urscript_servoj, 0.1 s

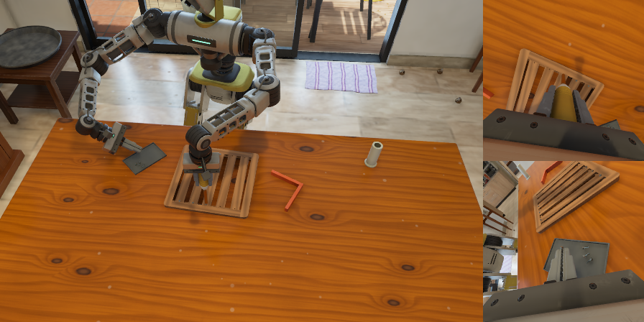R joints 59 45 -73 73 -53 74 -69, 461 -147 60, -21 79 -58, 94 1 -33, 2. L joints 94 24 -96 55 -85 88 -129, 591 192 158, 2 0 -100, 35 -94 0, 31. Torso joints 362. Base. Camera 1267 555 1171, -61 -21 -77, -32 95 0
servoj([1.0290, 0.7861, -1.2736, 1.2689, -0.9170, 1.2933, -1.2107]) # right
rq_move(251) # right
servoj([1.6385, 0.4121, -1.6744, 0.9537, -1.4792, 1.5369, -2.2544]) # left
rq_move(182) # left
set_torso([0.362])
set_base([0.000, 0.000, 0.0000])

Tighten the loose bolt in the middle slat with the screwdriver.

servoj([0.9721, 0.7734, -1.2046, 1.2381, -0.8832, 1.3265, -1.5007]) # right
rq_move(255) # right
servoj([1.6397, 0.4124, -1.6739, 0.9547, -1.4788, 1.5383, -2.2536]) # left
rq_move(206) # left
set_base([0.000, 0.000, 0.0001])
